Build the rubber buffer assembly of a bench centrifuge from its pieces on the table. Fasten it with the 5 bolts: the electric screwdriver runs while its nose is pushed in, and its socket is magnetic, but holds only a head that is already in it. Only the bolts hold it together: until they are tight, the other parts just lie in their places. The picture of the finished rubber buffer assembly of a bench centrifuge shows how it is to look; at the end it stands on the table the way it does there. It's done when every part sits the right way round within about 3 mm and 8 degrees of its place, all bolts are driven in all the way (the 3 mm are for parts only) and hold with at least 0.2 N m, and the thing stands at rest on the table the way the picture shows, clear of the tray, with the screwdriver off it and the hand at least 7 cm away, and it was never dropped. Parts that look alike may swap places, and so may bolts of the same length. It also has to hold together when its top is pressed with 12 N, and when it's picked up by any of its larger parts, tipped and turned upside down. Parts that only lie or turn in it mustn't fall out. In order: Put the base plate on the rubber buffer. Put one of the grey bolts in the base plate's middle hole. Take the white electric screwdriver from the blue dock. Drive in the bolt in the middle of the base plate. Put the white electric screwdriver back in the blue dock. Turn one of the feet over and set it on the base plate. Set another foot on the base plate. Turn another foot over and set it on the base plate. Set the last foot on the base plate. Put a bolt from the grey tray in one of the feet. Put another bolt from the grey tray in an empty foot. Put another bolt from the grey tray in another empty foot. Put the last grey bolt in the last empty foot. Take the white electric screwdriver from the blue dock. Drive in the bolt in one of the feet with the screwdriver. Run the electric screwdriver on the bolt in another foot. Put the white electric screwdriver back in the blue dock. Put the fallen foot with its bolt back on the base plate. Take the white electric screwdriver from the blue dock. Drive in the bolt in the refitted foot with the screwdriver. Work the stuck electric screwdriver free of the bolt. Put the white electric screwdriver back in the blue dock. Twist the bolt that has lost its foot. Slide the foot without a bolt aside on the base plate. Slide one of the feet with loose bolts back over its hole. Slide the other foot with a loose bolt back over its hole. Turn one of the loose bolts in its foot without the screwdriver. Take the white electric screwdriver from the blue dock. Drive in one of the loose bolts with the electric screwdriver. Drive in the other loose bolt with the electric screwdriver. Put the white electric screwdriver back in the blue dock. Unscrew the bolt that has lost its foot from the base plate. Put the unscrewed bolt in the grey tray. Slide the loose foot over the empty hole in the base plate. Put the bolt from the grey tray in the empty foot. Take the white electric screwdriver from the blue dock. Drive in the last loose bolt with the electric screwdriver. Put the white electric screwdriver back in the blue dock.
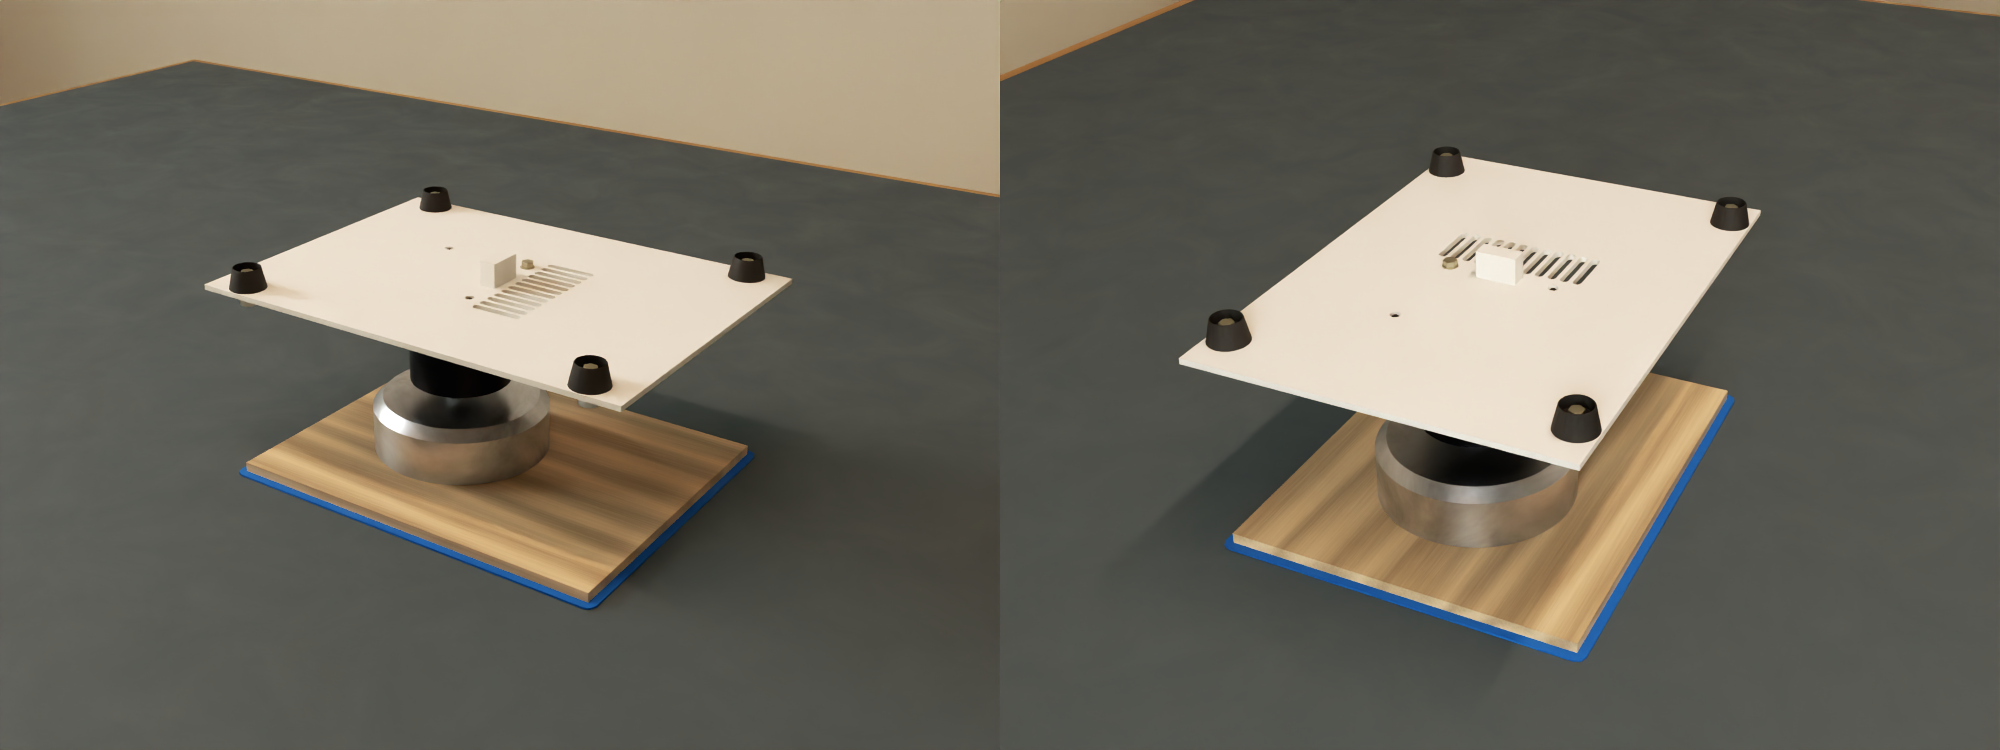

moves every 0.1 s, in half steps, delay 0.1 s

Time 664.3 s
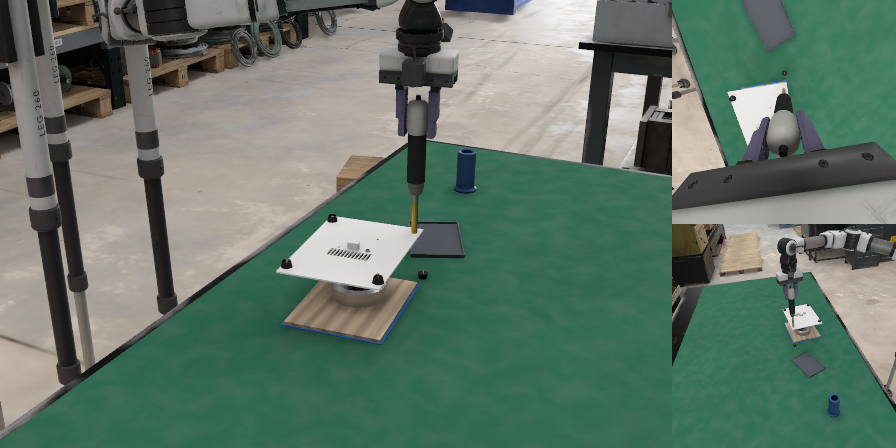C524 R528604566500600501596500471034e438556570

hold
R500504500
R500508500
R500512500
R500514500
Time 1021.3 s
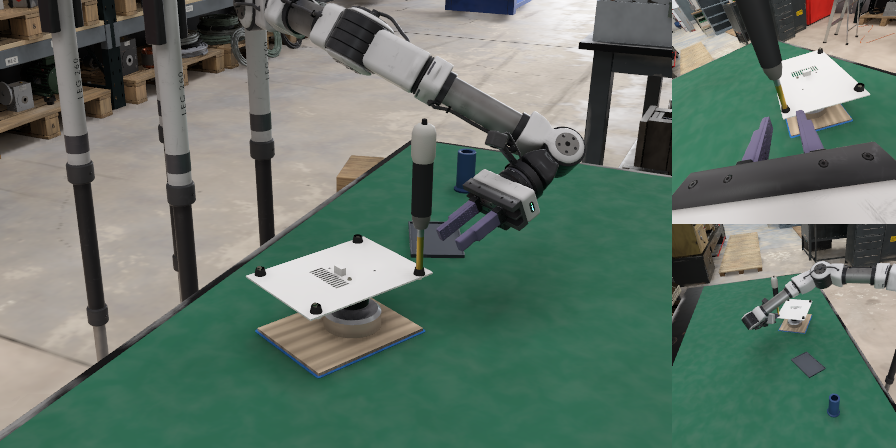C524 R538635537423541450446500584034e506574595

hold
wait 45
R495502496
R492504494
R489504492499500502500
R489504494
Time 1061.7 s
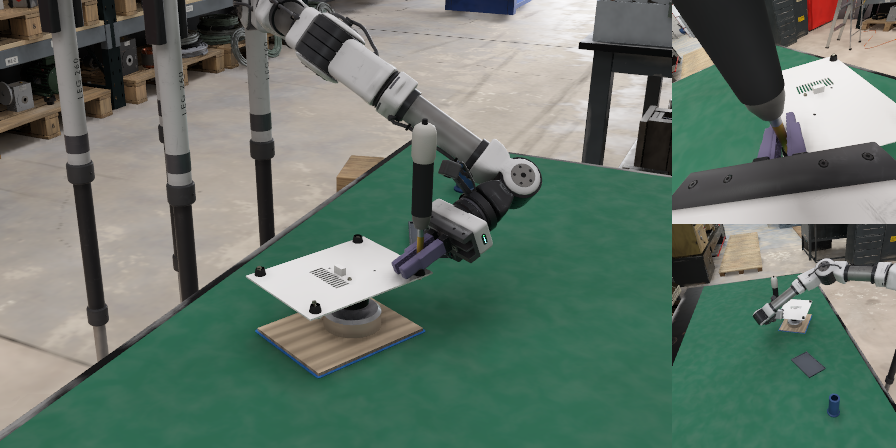C524 R519642525422538449445500584008e494575590

hold
hold
hold
hold
hold
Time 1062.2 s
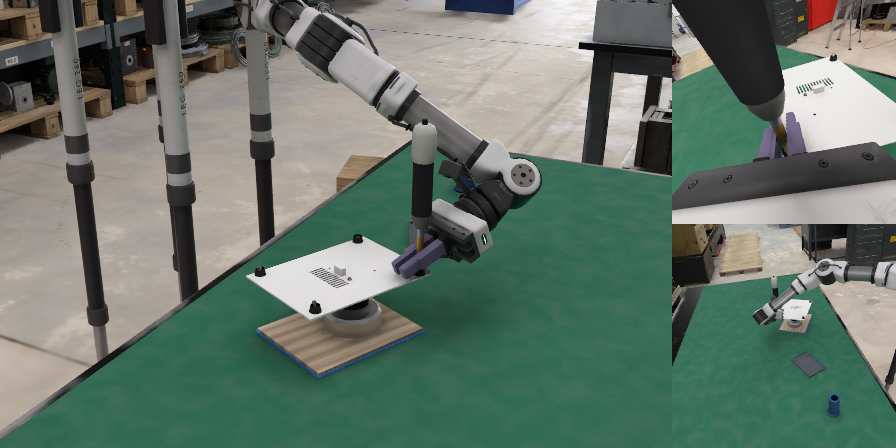C524 R519642525422538450445499584008e494575590

hold
hold
hold
hold
hold
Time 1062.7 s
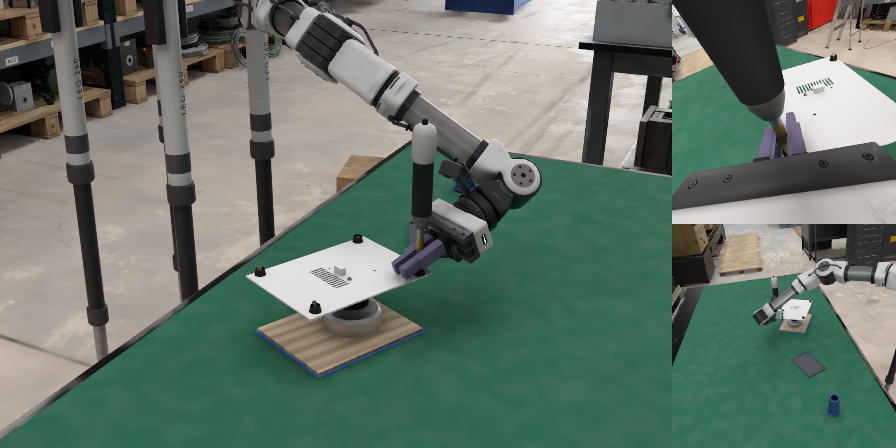C524 R519642525422538450445499584008e494575590

hold
hold
R497500500
R499502502
R500502503
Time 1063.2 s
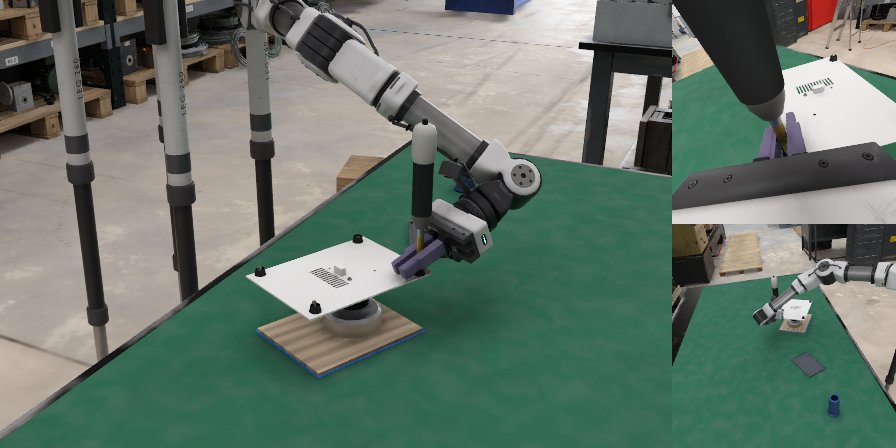C524 R519642525422538450446499584008e494575590

hold
R503502502
hold
R503502502500500500500
hold
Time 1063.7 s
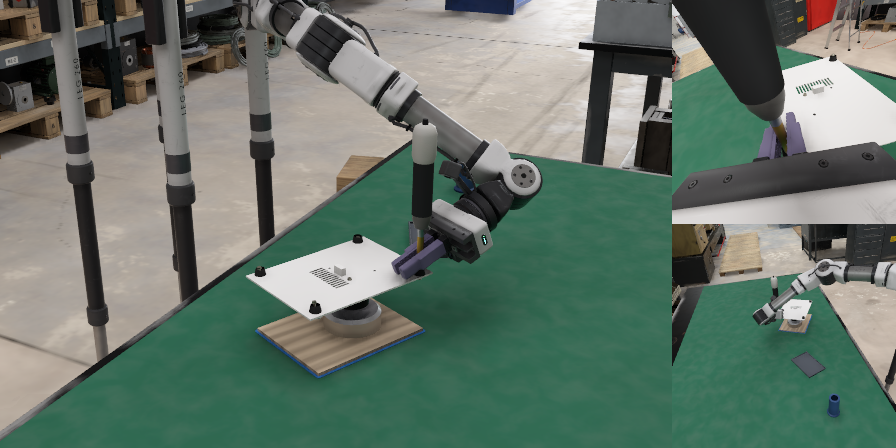C524 R519642525422538450446499584008e494576590

hold
hold
hold
hold
hold
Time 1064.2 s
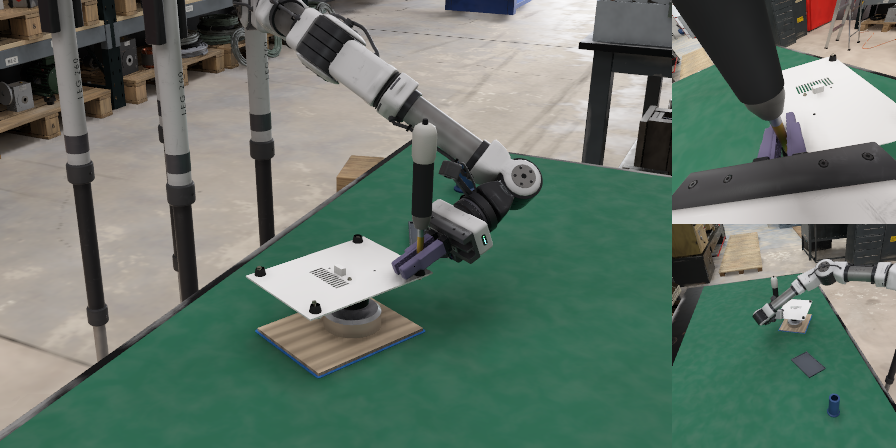C524 R519642525422537450446499584008e494576590

hold
hold
hold
hold
hold
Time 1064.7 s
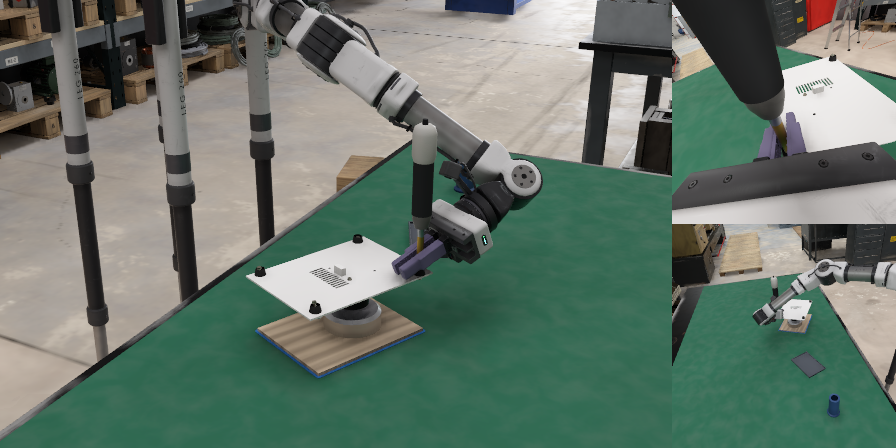C524 R519642525422537450446500584008e495576590

hold
hold
hold
hold
R503500502
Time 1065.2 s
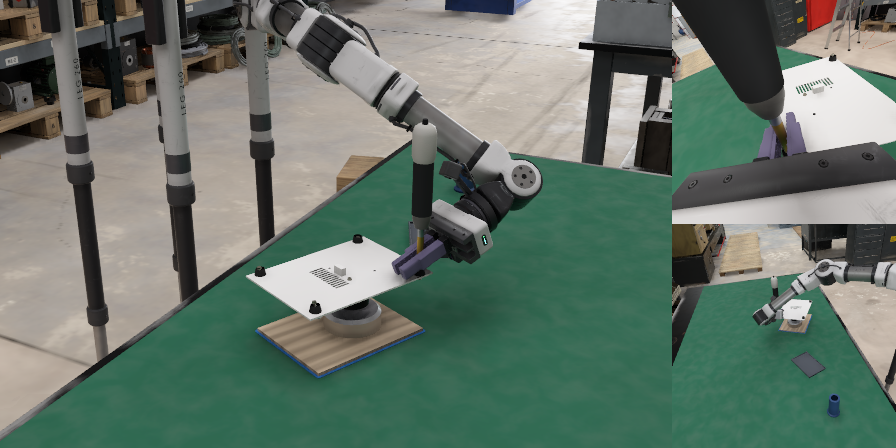C524 R519642525422537450446500584008e495576590

hold
hold
hold
hold
hold
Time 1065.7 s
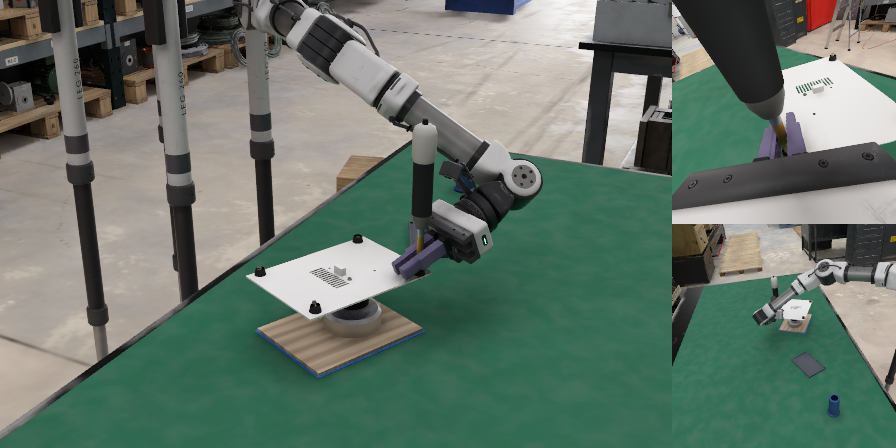C524 R519642525422538450446500584008e494576590

hold
hold
hold
hold
hold
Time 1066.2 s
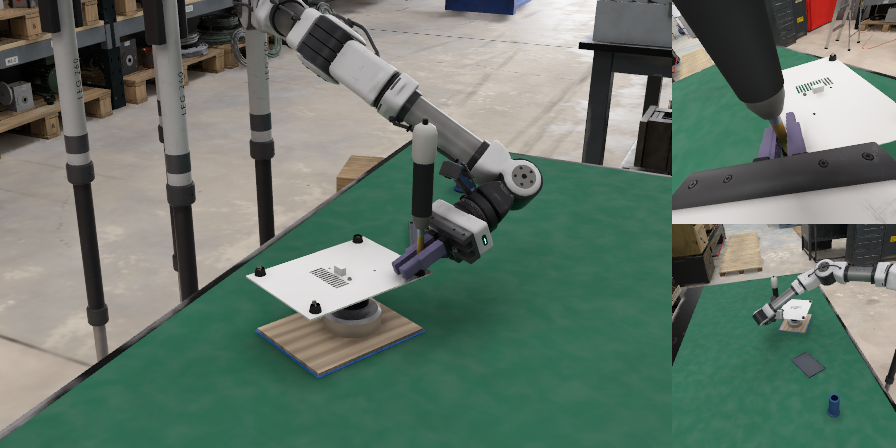C524 R519642525422538450446500584008e495576590

hold
hold
hold
hold
hold
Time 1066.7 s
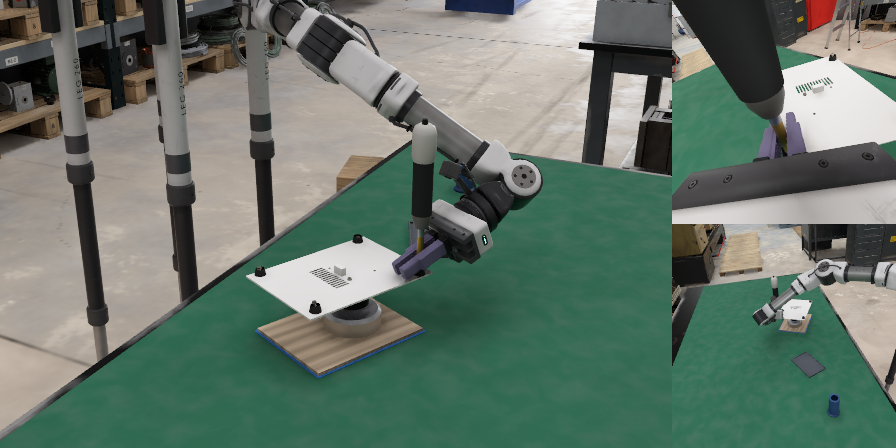C524 R519642525422538450446499584008e495576590

hold
hold
hold
hold
hold
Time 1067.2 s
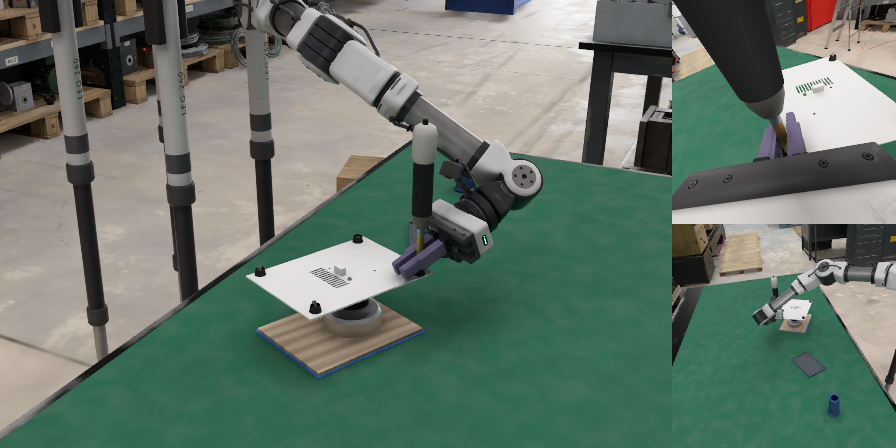C524 R519642525422537450446499584008e495576590

hold
hold
hold
hold
hold
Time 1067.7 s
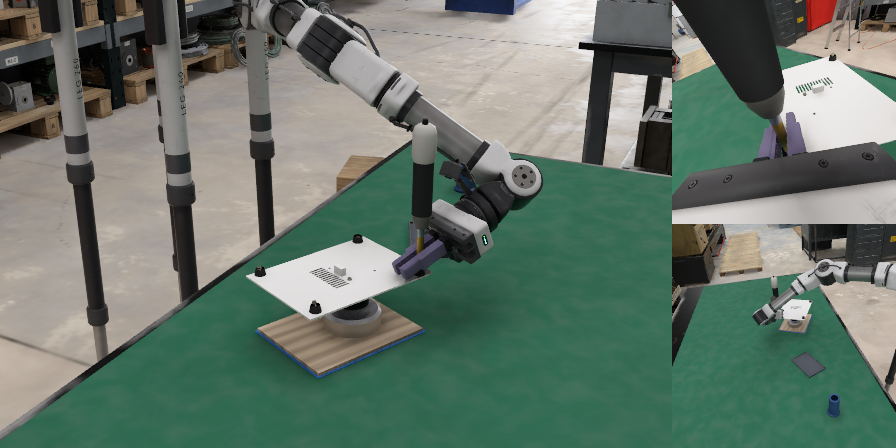C524 R519642525422537450446499584008e495576590

hold
hold
hold
hold
hold
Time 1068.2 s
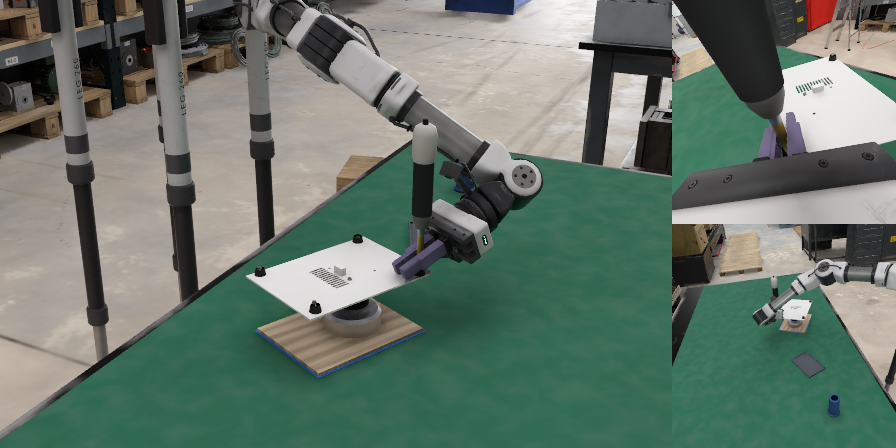C524 R519642525422538450446499584008e495576590

hold
hold
hold
hold
hold
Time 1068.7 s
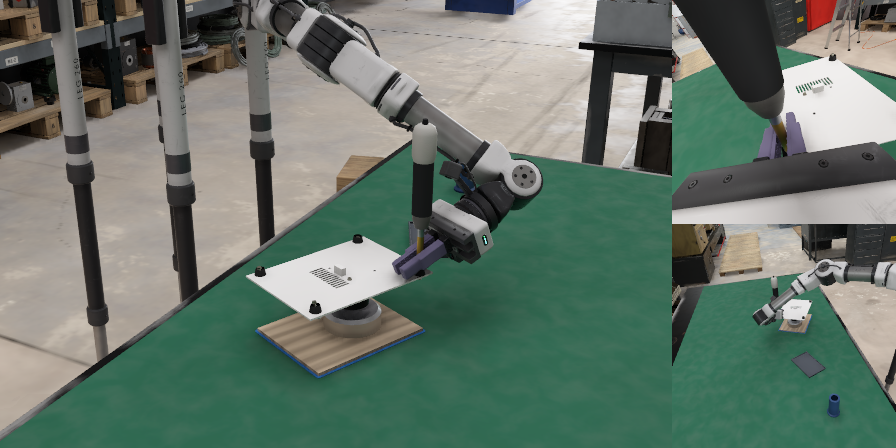C524 R519642525422538450446499584008e495576590

R502500501500498500500
R501500498500494500500
R501498498500490500500
R502496497500488500500
R502496497500486500500
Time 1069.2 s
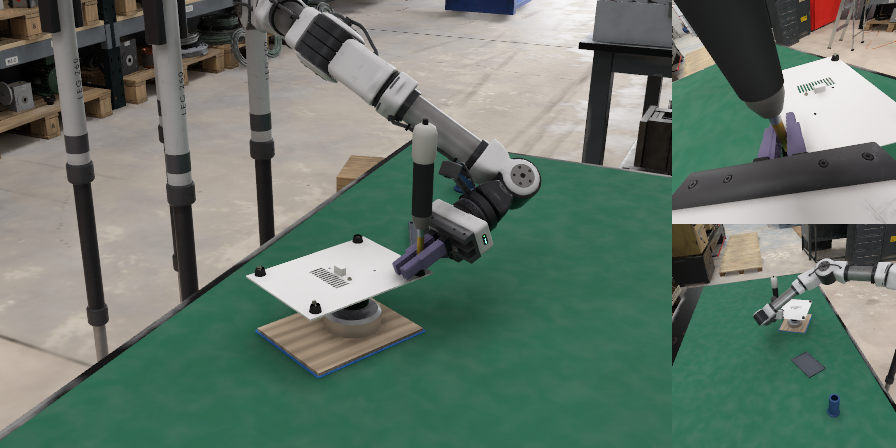C524 R519642525424537446442500581008e493574589

R502496497500486500500
R501496498501488498500
R501496498501488498500
R500496497500488500500
R500496497500486500500
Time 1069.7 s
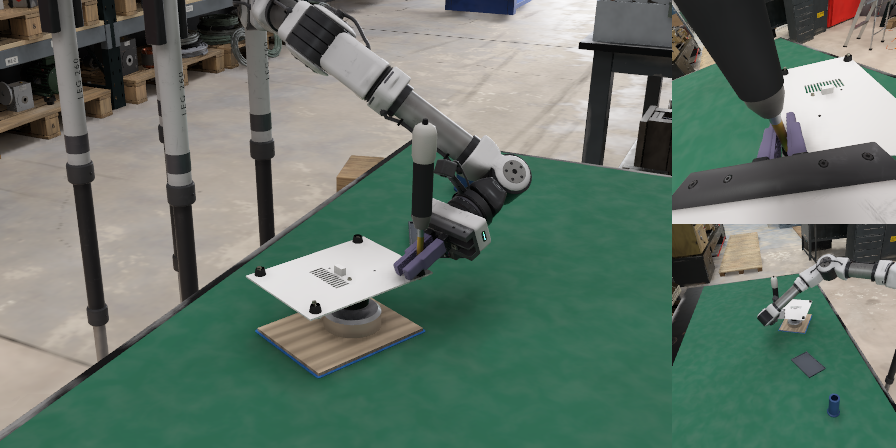C524 R520642524431538438433500574009e489571588

R501496498500486500500
R501496498500488500500
R501496498500490500500
hold
hold
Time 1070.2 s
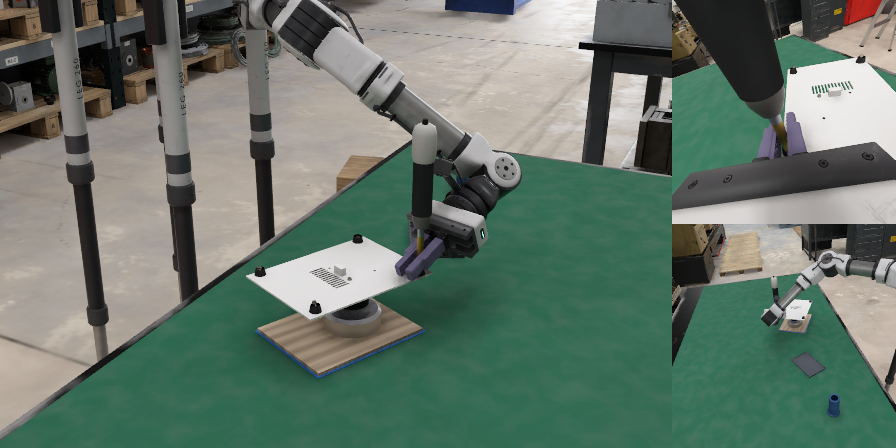C524 R520642523437537432426499567009e487569587

hold
hold
hold
hold
hold
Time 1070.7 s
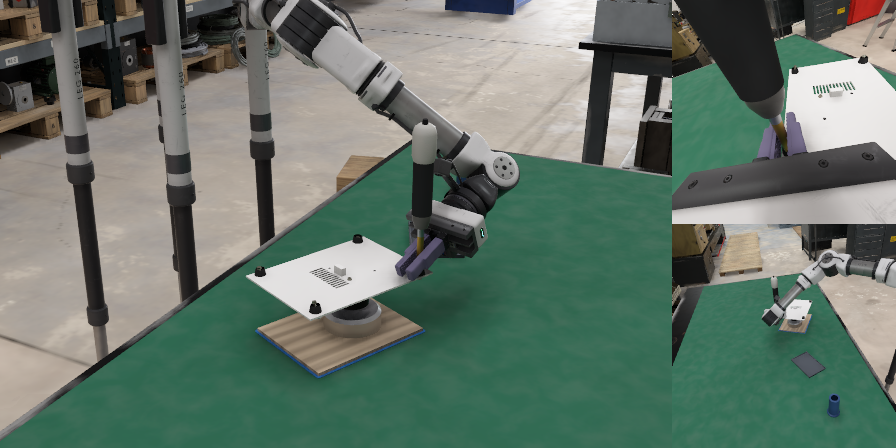C524 R520642523437537431426499567009e487568587

hold
hold
hold
hold
hold
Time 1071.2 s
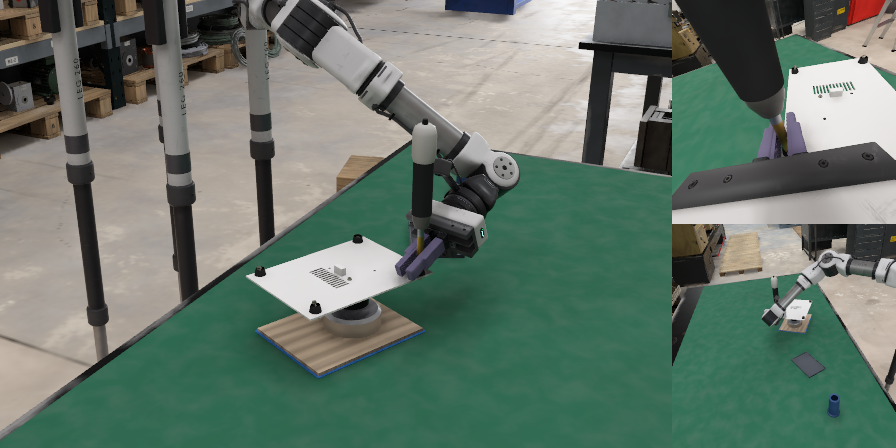C524 R520642523437537431426499567009e487568587

hold
hold
hold
hold
hold
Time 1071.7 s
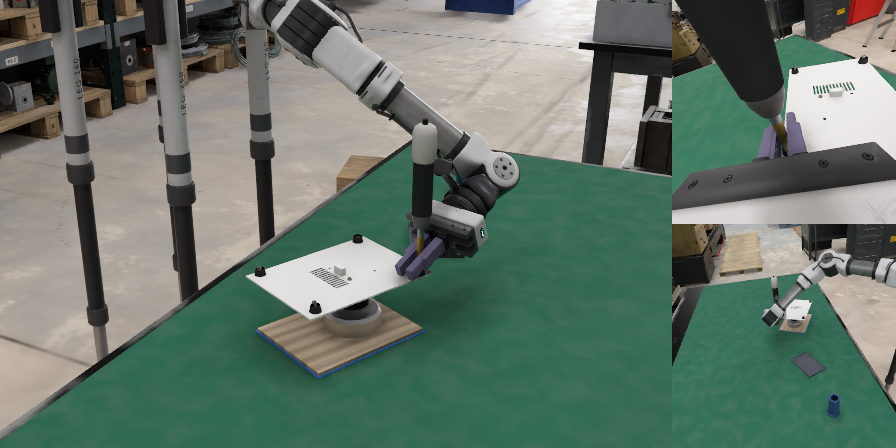C524 R520642523437537431426499567009e487568587

hold
hold
R499496502
R500492500
R500490500
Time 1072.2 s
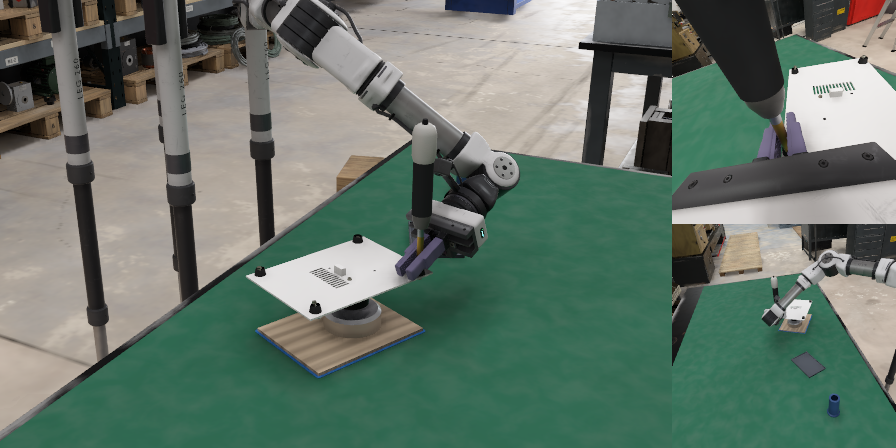C524 R520642523437537431426499567009e487568587

R500488500
R498486499
R498484499
R499498502
hold
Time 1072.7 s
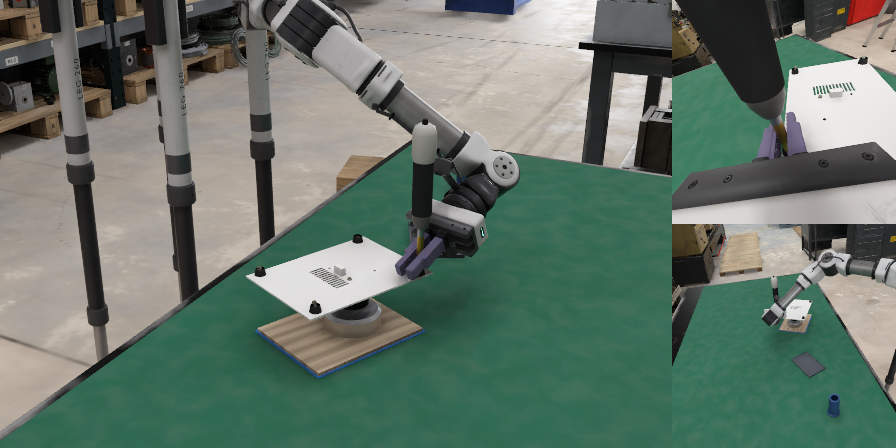C524 R520641523437537431426499567009e487568587

hold
hold
hold
hold
hold
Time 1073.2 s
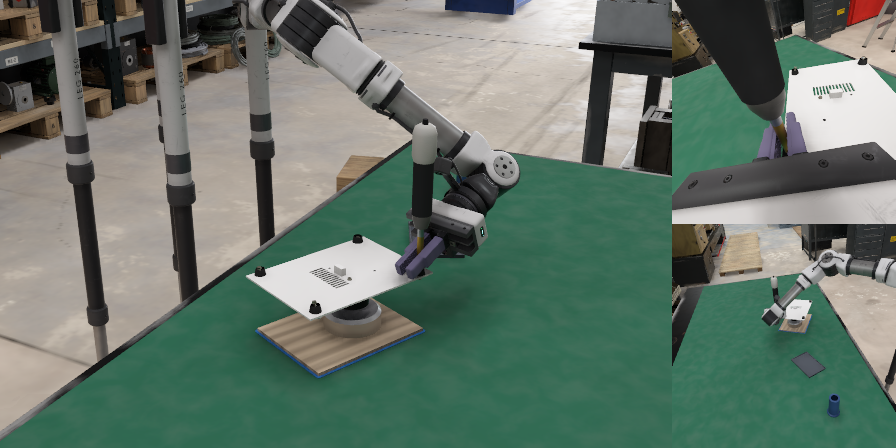C524 R520641523437537431426499567009e487568587

hold
hold
hold
hold
hold
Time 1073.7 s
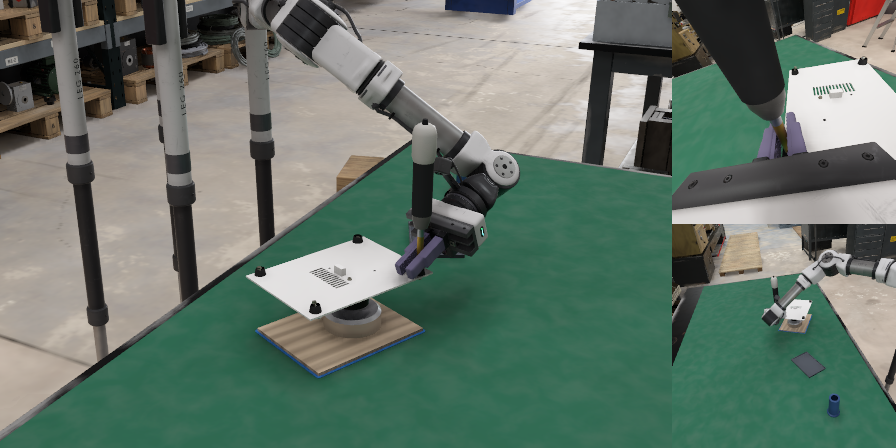C524 R520641523437537431426499567009e487568587

hold
hold
hold
hold
hold
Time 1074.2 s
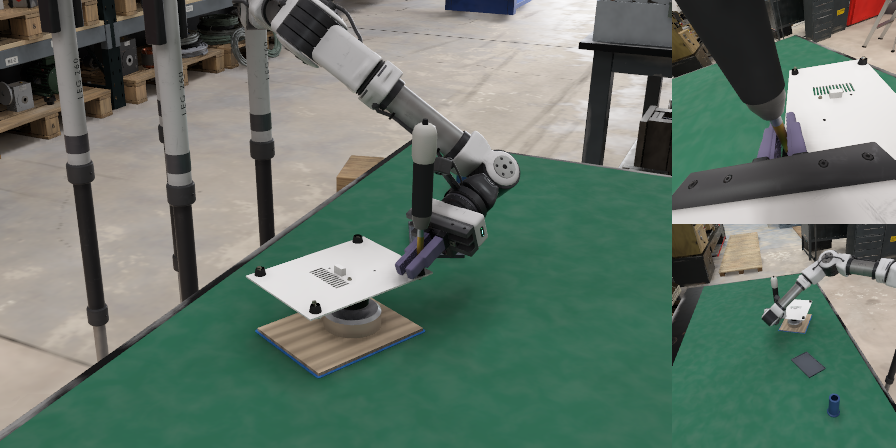C524 R520641523437537431426499567009e487568587

hold
hold
hold
hold
hold
